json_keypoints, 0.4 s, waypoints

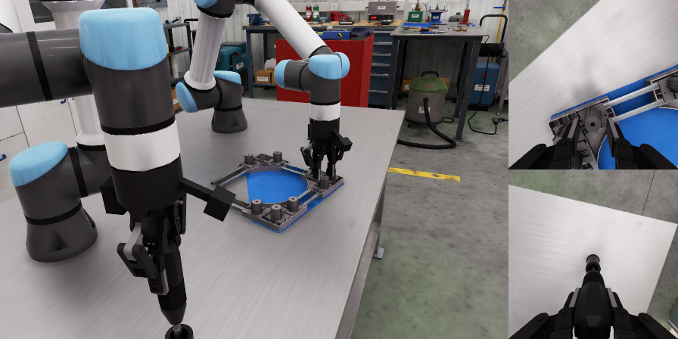R 521 -603 972, 0 -1 -100, 21 -98 1, 34. L 564 18 830, 3 -1 -100, -63 -78 -1, 38. Camera 791 -895 1283, -39 81 -43, 91 41 -4
{"right": {"points": [521.0, -602.2, 1092.0, 515.3, -576.2, 971.9, 526.7, -629.4, 972.2]}, "left": {"points": [560.8, 18.3, 949.5, 546.3, -4.8, 829.2, 582.5, 40.0, 830.0]}}

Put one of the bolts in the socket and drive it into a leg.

{"right": {"points": [522.4, -603.6, 1159.9, 518.0, -581.3, 1039.9, 527.2, -625.0, 1039.8]}, "left": {"points": [558.1, 31.5, 1040.4, 543.7, 9.8, 920.1, 578.1, 52.1, 920.8]}}
